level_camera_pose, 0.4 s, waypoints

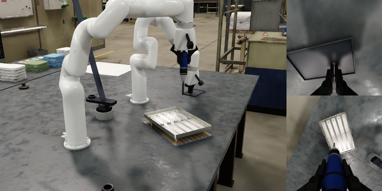R 196 305 1449, 0 100 -1, -99 0 -15, 38. L 324 643 2012, -3 99 11, -82 3 -57, 2. Camera 1432, 0 32 95, 100 1 0
R549576612500600499401500485038 L581661753497599511418503443002

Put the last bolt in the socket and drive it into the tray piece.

R549576612500600499401500485001 L581659753498599510417504444000
